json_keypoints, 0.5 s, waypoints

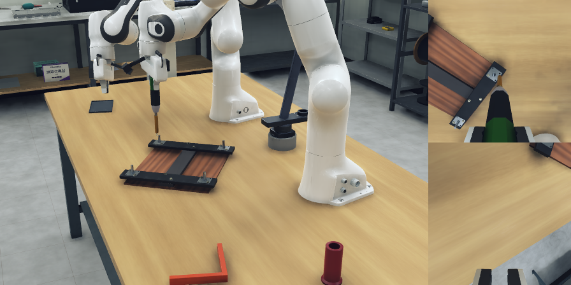R 539 -379 170, 7 32 -95, 35 88 32, 16. L 413 -160 235, 2 0 -100, 0 -100 0, 30. Camera 909 1616 789, -34 -86 -39, -93 38 -1
{"right": {"points": [530.3, -416.9, 283.2, 532.9, -395.0, 163.8, 545.7, -363.2, 175.4]}, "left": {"points": [409.9, -160.3, 355.1, 412.6, -185.0, 235.1, 412.7, -135.5, 235.1]}}

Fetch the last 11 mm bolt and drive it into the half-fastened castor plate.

{"right": {"points": [558.7, -431.0, 289.6, 559.3, -448.6, 169.6, 559.5, -412.4, 169.7]}, "left": {"points": [409.5, -159.5, 355.9, 413.5, -169.5, 235.9, 413.5, -149.4, 235.9]}}
